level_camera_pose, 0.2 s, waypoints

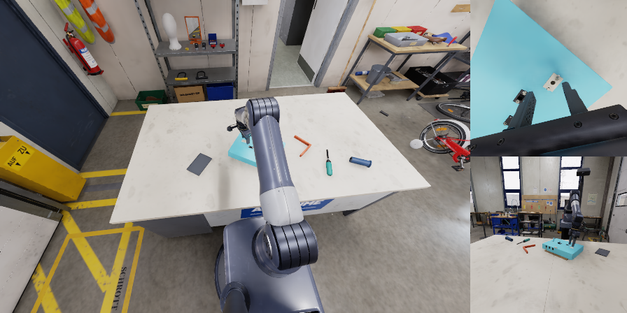R 69 747 680, 14 98 11, -47 -3 88, 47. Base. Head -6 54. Camera 842, 0 81 59, 100 0 0
R517687420514598511453497588047 B500500500 E500500

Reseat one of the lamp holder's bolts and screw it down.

R515687419525592530427497569064 B500501500
